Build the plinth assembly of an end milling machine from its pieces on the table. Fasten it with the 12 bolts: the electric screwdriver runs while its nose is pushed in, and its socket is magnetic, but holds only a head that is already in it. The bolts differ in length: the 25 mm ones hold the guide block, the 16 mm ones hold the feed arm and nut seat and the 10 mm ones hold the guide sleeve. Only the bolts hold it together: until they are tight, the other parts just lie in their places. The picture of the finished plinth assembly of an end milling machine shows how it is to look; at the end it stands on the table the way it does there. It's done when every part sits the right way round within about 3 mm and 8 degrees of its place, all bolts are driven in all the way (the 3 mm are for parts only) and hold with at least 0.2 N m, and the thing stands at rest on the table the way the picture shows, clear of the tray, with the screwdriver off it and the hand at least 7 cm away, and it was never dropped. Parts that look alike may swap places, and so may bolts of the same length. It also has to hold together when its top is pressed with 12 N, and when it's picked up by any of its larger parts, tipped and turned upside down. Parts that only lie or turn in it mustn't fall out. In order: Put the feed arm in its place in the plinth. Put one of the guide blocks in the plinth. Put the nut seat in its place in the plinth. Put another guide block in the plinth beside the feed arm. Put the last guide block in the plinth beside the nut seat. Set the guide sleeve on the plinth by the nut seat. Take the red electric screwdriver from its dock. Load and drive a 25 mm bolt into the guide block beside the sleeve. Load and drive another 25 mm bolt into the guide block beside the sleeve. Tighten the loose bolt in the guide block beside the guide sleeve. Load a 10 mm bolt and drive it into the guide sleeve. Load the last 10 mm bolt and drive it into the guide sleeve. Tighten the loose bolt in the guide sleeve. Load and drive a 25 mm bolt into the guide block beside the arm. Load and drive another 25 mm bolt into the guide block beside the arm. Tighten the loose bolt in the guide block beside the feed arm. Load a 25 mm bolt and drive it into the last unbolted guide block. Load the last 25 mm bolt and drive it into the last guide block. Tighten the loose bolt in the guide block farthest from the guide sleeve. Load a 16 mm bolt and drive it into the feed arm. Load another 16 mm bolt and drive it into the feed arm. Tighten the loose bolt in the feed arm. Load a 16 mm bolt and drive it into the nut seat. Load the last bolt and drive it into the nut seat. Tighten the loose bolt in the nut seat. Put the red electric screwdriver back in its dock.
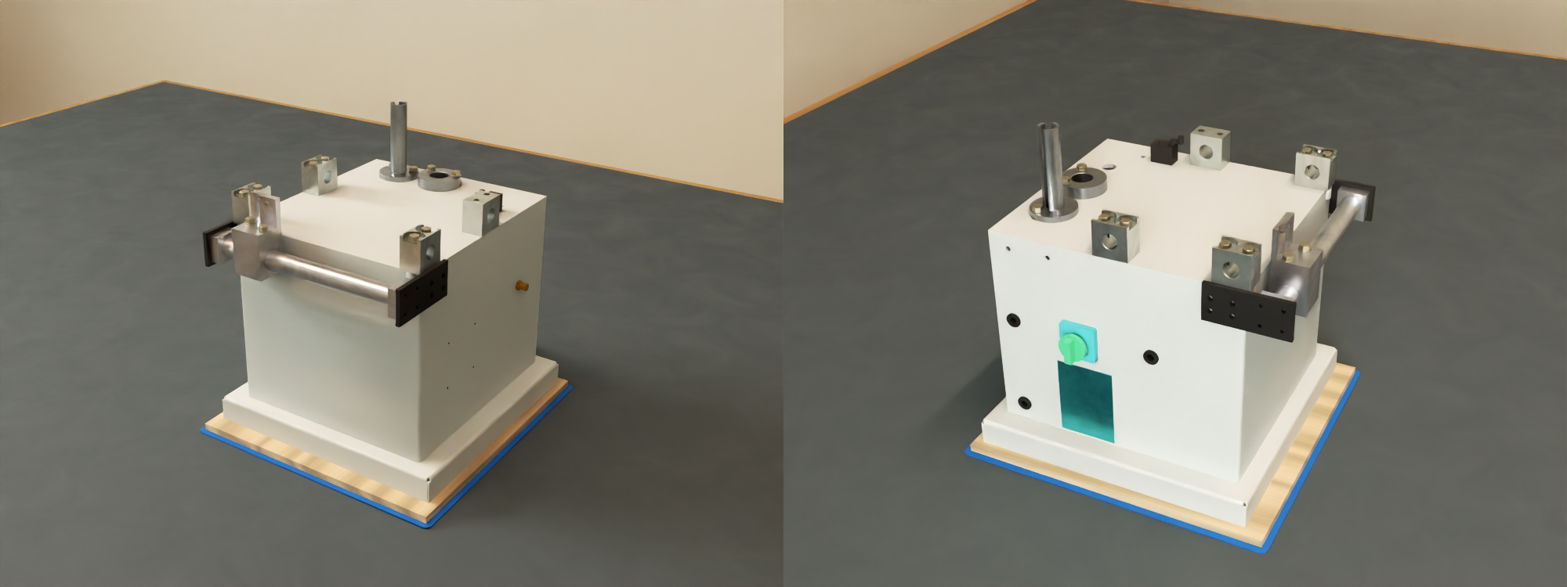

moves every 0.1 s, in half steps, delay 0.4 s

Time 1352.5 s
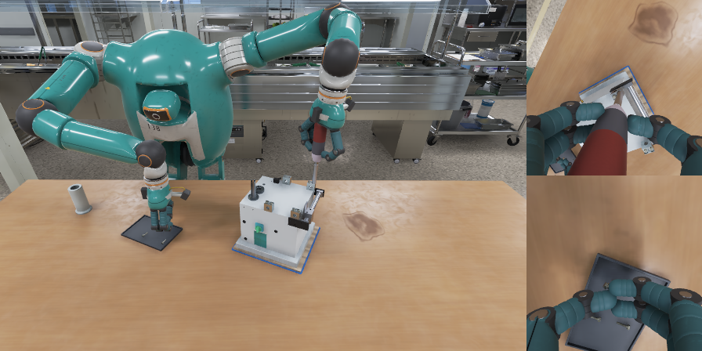C533 R430647408500600500500500400000t500494629i512503630m488504630e359572424 L534589411494599513554514417021t500520628i512483630m488479629e550522477

hold
hold
hold
hold
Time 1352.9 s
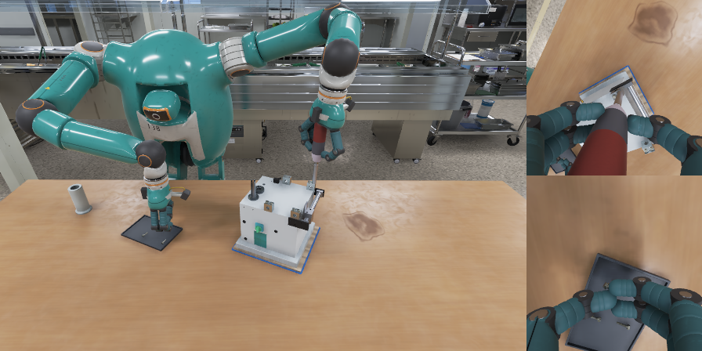C533 R430647408500600500500500400000t500494629i512503630m488504630e359572424 L534589411494599513554514417021t500520628i512483630m488479629e550522477

hold
hold
hold
hold
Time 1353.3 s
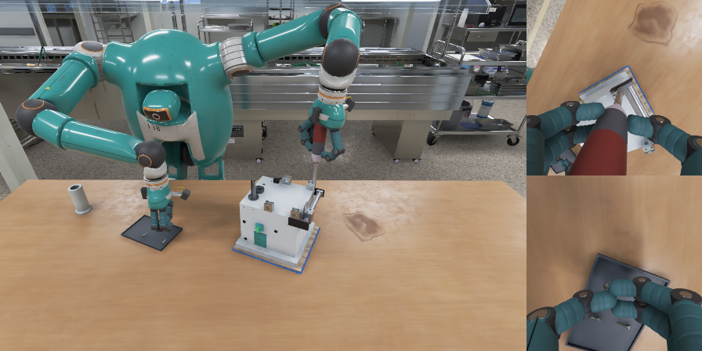C533 R430647408500600500500500400000t500494629i512503630m488504630e359572424 L534589411494599513554514417021t500520628i512483630m488479629e550522477

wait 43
R502500499501502497500 L503506501
R510492493504506488500 L503502501
R520480487508510476500 L502494499
R535468477514518457500 L503482501
R548460470520524441500 L497472499
R552454465525528433500 L481460493
R552454465529528432500 L458462485
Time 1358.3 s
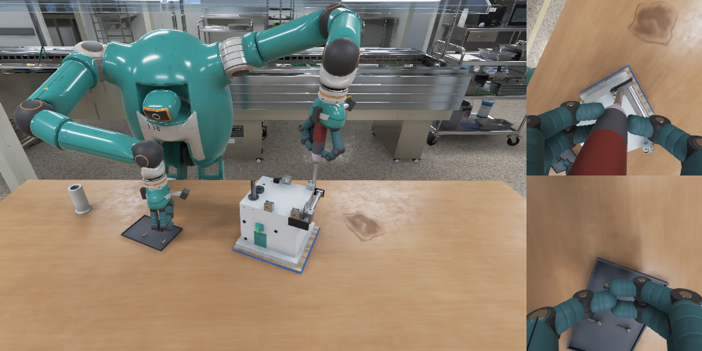C533 R433645407509600502496503400000t500494629i512503630m488504630e356572424 L534589411493599513554514417021t500520629i512483630m488479629e550522477

R552454463534526432500 L436466476
R552456463536522432500 L417470469
R553456464539520433500 L408474467e461468449
R554456466540516434500 L407478466
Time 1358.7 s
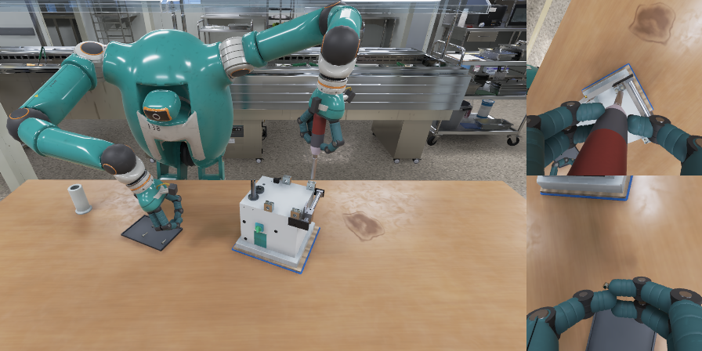C533 R445635401554583513483526405000t500494629i512503630m488504630e347581428 L530582410494599513554514417021t500519629i512483630m488479630e549520476

R557456469540512434500 L409482465
R552462473539510440500 L409488465
R540470478530506456500 L406490464
R529480486520504469500 L405492465e440480446
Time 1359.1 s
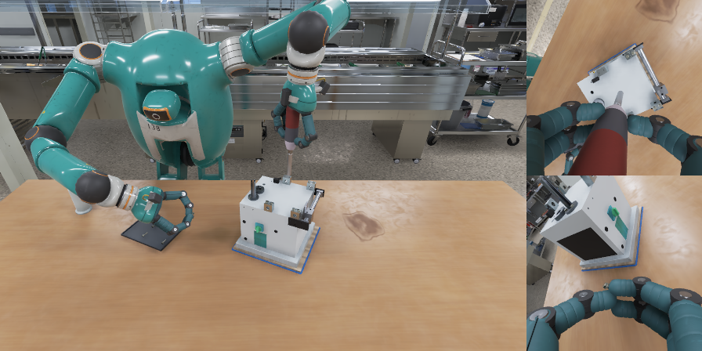C533 R457624393588542521491559419000t500494628i512503630m488504630e353595434 L511576403494599513554514417021t500519629i512483630m488479630e541514466

R516490494 L405498465
R504498499502500496500 L407502466
L412504470
L420508474
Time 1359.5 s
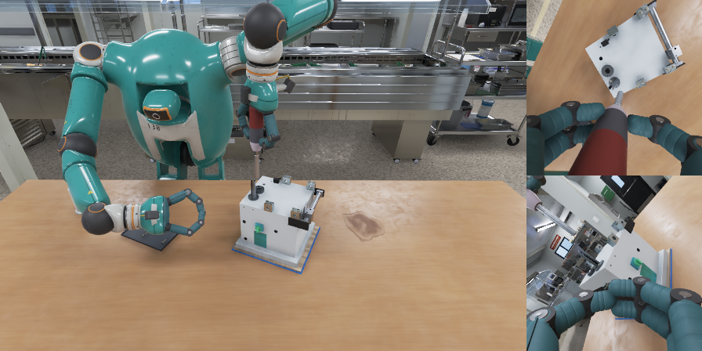C533 R466617388597504522511575435000t500494628i512503630m488504630e369600437 L491574395494599513554514417021t500519629i512483630m488479630e529510454

L439508481
L459504486
L481500493
hold
